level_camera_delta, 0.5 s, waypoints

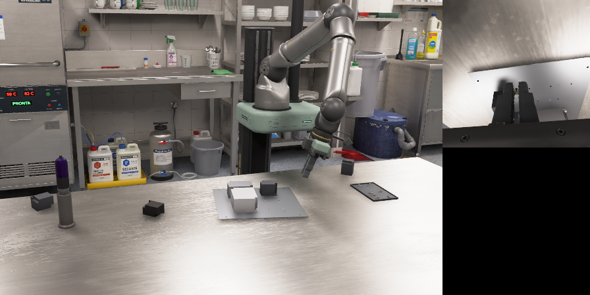R 283 500 1393, -32 95 -1, 4 0 -100, 6. Base. Camera 595, 0 29 96, 100 -2 0

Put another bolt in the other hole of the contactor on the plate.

R446512496507567527494 B500500500
